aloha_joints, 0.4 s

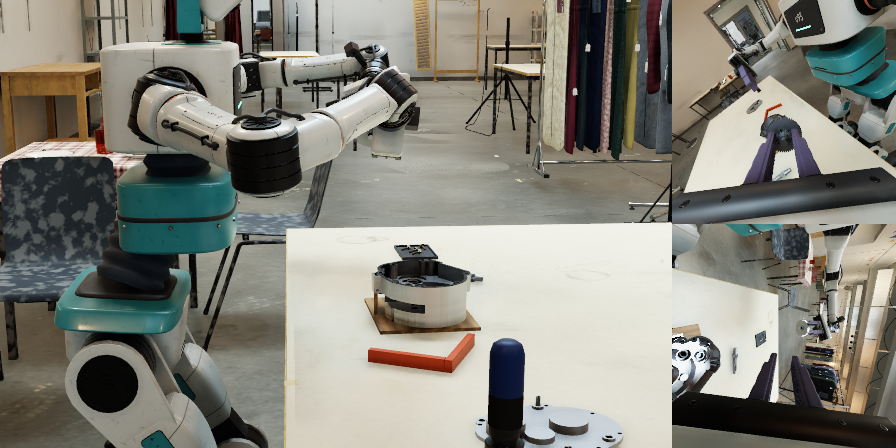R joints 75 63 -69 121 -50 41 -128, 406 -31 312, 9 93 -35, 13 33 93, 26. L joints 82 79 -75 90 -30 89 -108, 398 278 292, -10 -88 -46, -87 30 -38, 28. Torso joints 319. Base. Camera 242 -1693 519, 4 98 -21, 100 -4 -1
[1.432, 1.382, -1.313, 1.578, -0.515, 1.557, -1.878, 0.22, 1.307, 1.096, -1.197, 2.116, -0.880, 0.716, -2.237, 0.21, 0.319, 0.000, 0.000, 0.000]

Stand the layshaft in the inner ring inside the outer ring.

[1.365, 1.325, -1.395, 1.723, -0.275, 1.237, -1.912, 0.14, 1.070, 0.927, -1.111, 1.989, -0.670, 0.620, -2.679, 0.21, 0.323, 0.000, 0.000, 0.000]
